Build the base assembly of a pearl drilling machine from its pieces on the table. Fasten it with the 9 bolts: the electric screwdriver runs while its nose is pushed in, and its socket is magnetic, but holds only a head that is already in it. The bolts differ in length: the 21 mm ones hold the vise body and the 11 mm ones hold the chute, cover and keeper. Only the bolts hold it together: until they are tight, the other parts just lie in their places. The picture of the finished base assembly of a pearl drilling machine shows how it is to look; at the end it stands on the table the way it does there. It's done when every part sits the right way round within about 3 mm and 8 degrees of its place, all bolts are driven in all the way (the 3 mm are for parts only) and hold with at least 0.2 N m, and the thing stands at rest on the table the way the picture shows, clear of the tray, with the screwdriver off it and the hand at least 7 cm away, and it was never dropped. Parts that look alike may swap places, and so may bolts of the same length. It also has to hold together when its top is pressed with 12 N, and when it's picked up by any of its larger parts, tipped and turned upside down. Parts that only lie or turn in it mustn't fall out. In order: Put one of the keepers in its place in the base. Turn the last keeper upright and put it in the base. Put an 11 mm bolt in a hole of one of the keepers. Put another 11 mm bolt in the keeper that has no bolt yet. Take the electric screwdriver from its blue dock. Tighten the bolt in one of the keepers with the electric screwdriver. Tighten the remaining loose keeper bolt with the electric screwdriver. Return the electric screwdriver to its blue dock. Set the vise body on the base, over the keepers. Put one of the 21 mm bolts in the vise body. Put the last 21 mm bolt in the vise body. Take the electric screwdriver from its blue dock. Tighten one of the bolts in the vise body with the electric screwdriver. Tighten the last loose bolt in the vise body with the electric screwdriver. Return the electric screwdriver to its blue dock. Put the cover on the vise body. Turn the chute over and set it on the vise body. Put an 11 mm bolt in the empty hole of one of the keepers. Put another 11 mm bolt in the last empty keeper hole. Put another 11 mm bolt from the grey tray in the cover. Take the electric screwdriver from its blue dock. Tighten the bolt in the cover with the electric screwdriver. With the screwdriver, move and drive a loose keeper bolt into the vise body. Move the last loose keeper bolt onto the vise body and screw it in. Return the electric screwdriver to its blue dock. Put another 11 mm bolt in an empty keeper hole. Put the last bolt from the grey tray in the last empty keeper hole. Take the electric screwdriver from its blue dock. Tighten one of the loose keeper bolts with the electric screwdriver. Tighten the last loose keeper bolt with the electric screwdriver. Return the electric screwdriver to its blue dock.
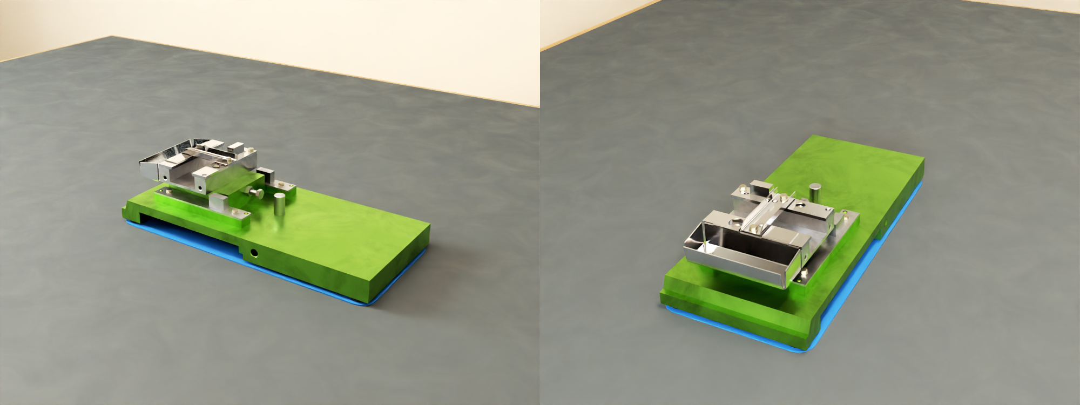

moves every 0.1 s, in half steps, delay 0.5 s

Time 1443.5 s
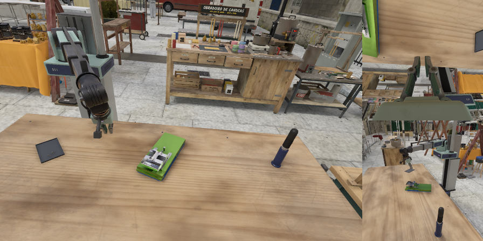C535 R428628407496592538401500489011e420574408

R374554489533556488500
R375552485531556486500
R373550482529554484500
R371550480527552482500
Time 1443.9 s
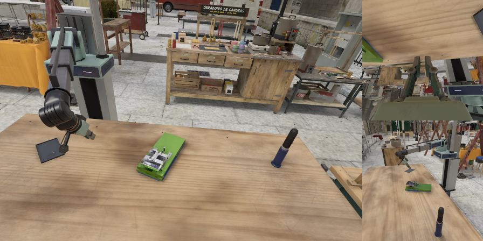C535 R407637404511583554402500521011e395586397

R373548482523548481500
R373550484521546481500
R379548485517542483500
R387544487515536485500
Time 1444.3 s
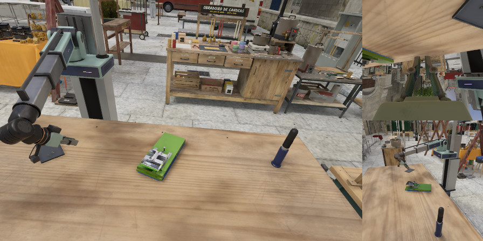C535 R387645402535571561414499551011e366600392

R399540488511528487500
R413534489509522490500
R428528492506516492500
R444520493504512494500
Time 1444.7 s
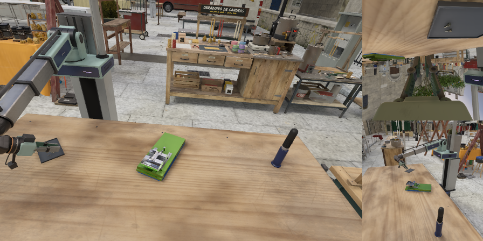C535 R367653399558558557430499572011e336613391

R460514496502508496500
R476508497
hold
hold
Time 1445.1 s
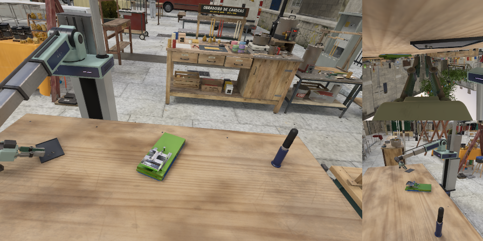C535 R351659397571549550443499582011e314623393

hold
hold
hold
hold
